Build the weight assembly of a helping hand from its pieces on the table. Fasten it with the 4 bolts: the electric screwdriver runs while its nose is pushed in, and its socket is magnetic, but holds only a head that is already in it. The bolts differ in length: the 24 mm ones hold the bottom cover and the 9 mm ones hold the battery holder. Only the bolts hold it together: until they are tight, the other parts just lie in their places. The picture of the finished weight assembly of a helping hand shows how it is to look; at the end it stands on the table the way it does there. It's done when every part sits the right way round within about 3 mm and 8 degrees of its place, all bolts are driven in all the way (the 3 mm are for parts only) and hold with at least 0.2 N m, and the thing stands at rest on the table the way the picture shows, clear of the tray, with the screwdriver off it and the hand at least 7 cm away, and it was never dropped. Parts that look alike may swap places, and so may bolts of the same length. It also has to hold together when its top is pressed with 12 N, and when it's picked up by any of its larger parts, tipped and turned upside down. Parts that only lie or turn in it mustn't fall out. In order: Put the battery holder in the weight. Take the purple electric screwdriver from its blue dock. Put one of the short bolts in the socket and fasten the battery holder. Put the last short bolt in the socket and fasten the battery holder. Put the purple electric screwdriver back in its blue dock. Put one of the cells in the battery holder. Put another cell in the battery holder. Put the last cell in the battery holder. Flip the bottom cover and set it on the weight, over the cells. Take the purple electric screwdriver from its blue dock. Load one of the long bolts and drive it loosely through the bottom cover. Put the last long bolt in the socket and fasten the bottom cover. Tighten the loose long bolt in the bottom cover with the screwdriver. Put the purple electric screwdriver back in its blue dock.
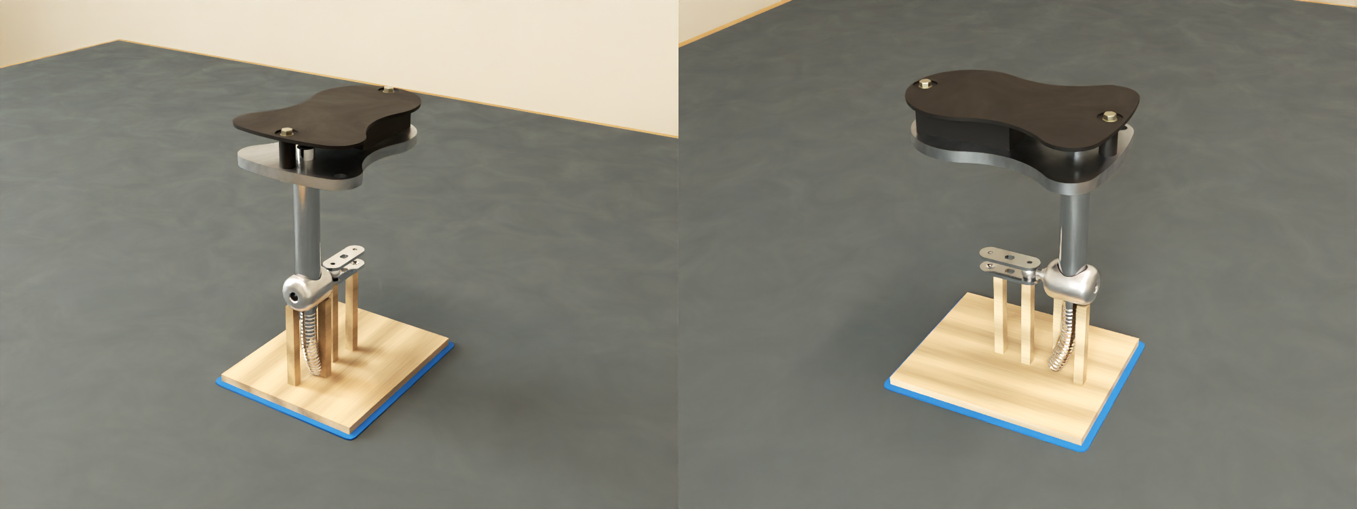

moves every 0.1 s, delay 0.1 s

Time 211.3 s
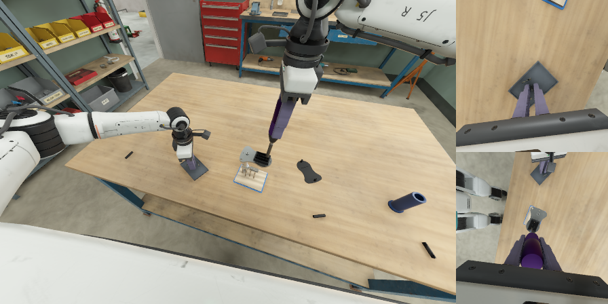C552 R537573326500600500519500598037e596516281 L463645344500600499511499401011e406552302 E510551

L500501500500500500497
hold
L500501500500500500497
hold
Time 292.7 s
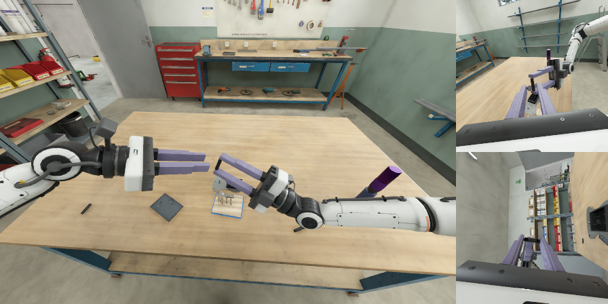C543 R496577322413473541465593486044e619561275 L489574320587537533536500407028e375562248 E496542

L510505503
L513507504
L513507505
L511506504
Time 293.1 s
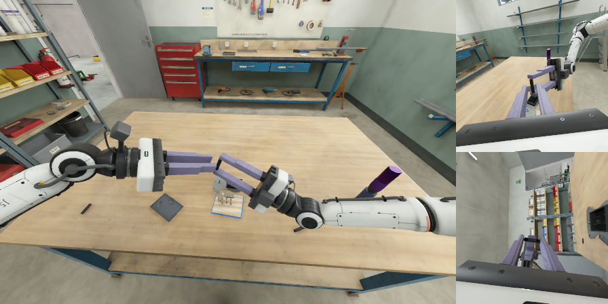C543 R496577322413473541465593486044e619561275 L493577321587537533535499406024e377565252 E496542

L508504504
L505503503
L504501501501500500503
L502500501
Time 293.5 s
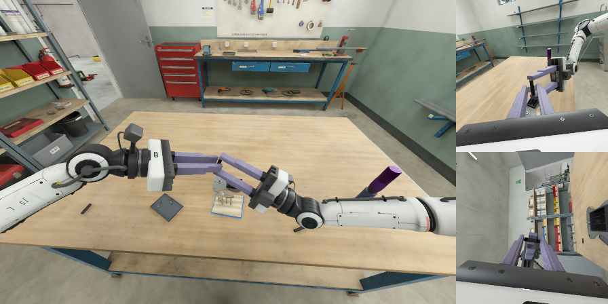C543 R496577322413473541465593486044e619561275 L497578323587537533536500407024e380567255 E496542

hold
L500500500
L500500500500500500496
hold
hold
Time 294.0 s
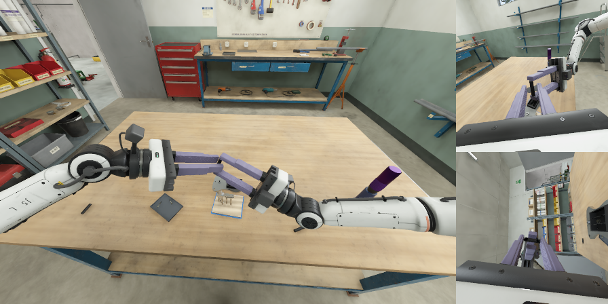C543 R496577322413473541465593486044e619561275 L497578323587537533536500407027e380567255 E496542

hold
hold
L500500500500500500496
hold
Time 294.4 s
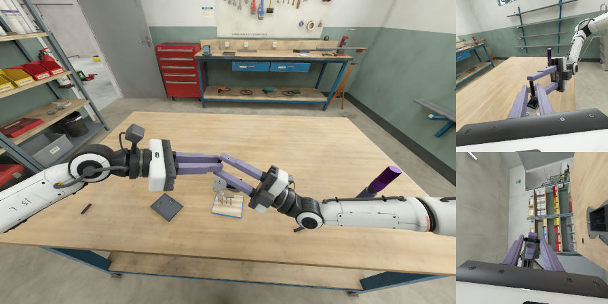C543 R496577322413473541465593486044e619561275 L497578323587537533536500407018e380567255 E496542

L500500500500500500496
hold
L500500500500500500496
hold
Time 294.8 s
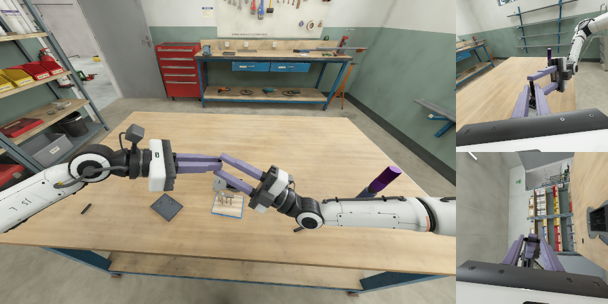C543 R496577322413473541465593486044e619561275 L497578323587537533535500406011e380567255 E496542

L500500500500500500497
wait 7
R500500500500500500517
hold
hold
hold
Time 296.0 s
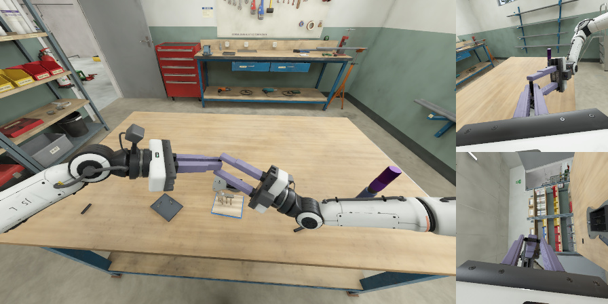C543 R496577322413473541465593486044e619561275 L497578323587537533535500406010e380567255 E496542

hold
R503501499
R508502497
R514504494
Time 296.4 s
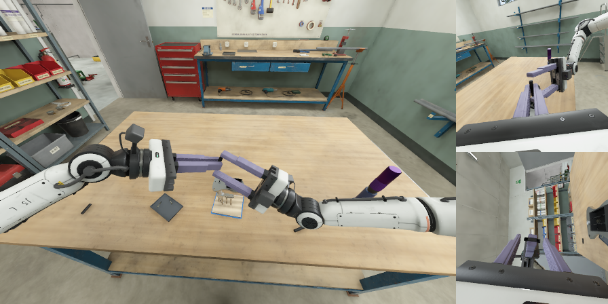C543 R496578322413473541465592486061e619561275 L497578323587537533535500407010e380567255 E496542

R519506491
R519505491
R515504493
R508502496
